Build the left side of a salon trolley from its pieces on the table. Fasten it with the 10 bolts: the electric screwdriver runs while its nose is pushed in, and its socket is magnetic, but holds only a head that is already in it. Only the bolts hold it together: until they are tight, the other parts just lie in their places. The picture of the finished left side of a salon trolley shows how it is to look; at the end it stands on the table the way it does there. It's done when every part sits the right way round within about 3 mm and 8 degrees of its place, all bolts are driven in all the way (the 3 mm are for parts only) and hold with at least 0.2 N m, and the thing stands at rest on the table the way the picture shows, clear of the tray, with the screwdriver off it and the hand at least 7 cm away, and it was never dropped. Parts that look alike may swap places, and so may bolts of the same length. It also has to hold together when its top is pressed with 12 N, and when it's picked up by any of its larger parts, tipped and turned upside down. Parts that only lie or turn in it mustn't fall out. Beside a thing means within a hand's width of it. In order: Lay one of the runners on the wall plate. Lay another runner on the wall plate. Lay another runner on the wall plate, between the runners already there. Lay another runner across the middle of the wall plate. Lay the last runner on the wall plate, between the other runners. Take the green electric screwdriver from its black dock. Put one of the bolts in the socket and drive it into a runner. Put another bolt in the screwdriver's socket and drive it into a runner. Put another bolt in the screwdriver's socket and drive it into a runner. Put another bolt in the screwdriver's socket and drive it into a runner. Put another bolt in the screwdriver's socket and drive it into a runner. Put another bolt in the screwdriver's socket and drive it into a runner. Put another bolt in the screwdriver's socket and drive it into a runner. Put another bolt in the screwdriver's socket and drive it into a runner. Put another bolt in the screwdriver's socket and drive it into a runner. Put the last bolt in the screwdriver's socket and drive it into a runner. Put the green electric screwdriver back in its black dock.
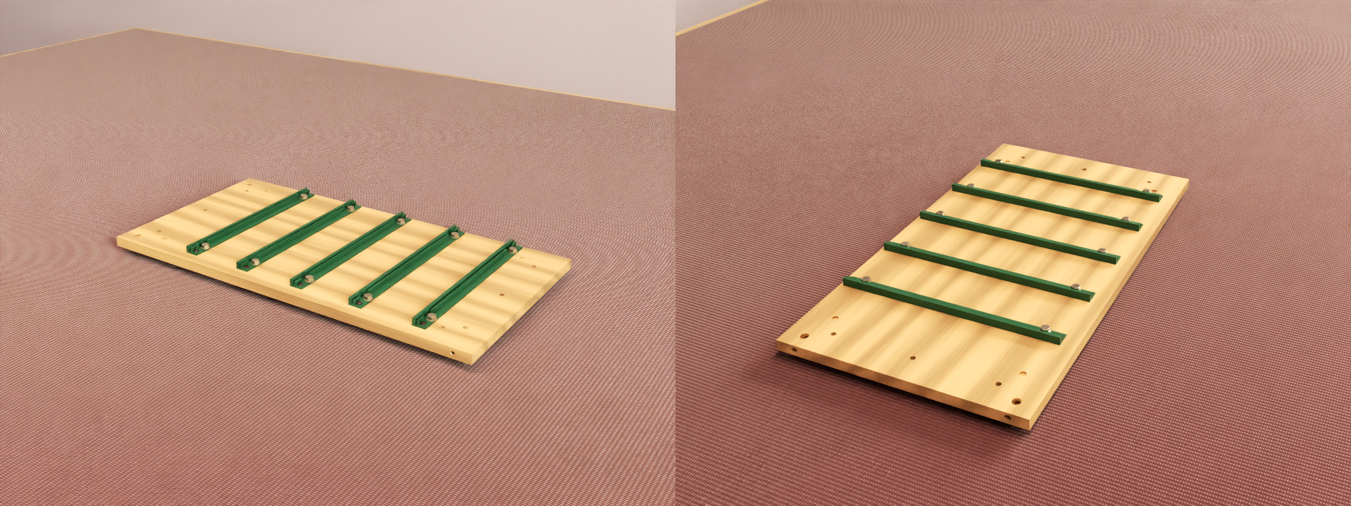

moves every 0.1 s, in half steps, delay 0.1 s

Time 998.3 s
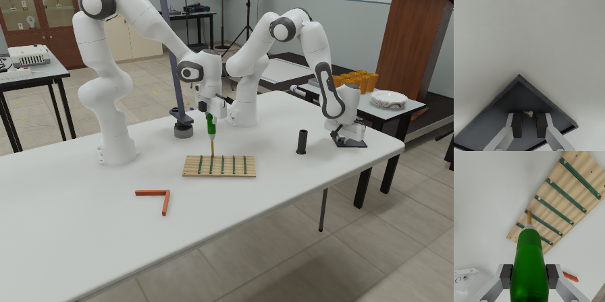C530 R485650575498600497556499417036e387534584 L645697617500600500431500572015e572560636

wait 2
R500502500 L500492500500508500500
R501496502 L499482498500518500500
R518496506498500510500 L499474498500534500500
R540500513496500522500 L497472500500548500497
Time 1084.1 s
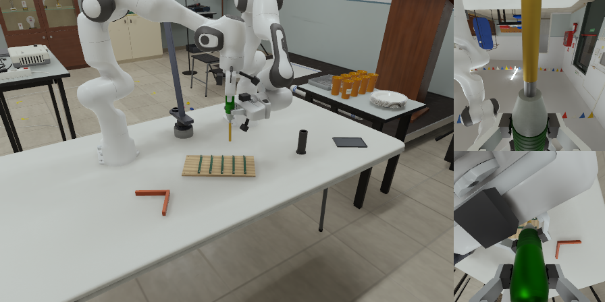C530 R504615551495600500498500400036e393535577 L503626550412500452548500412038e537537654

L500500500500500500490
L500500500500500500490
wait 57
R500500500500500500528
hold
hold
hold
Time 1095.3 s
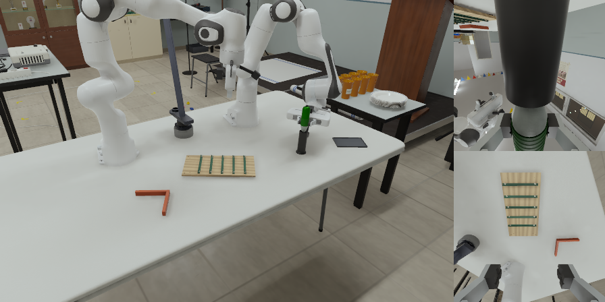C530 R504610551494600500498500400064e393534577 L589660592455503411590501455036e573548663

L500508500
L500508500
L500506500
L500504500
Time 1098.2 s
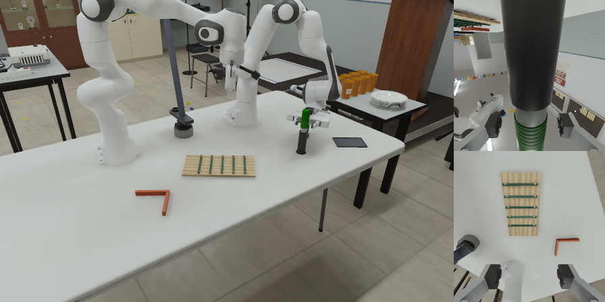C530 R504610551494600500498500400064e393534577 L590663594456504411590501456064e575549663

L530498562
L533498566
L530496559
L524492543
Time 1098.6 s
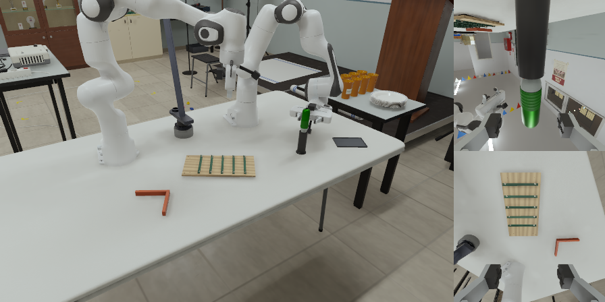C530 R504610551495600500498500400064e393534577 L596662607456504410590501456064e576550668

L515486524
L506480510
L503484503
hold
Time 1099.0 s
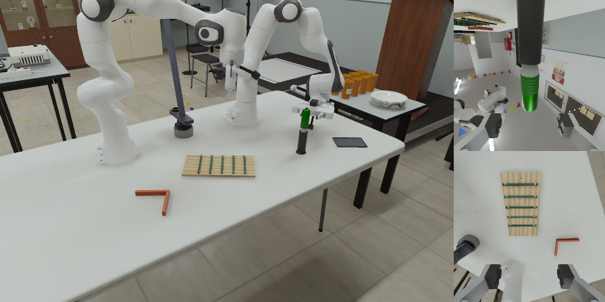C530 R504610551494600500498500400064e393534577 L599659612456504411590501456064e575548670

hold
hold
hold
hold
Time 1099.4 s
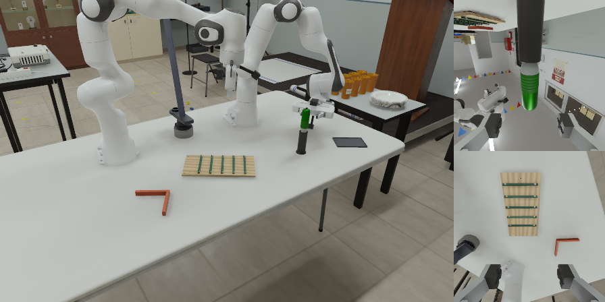C530 R504610551494600500498500400064e393534577 L599659612455504411590501455064e575548671

hold
hold
hold
hold
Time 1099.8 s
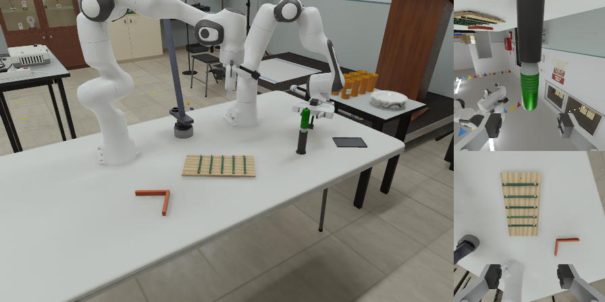C530 R504610551494600500498500400064e393534577 L599659612455503411590501455064e575548670

done
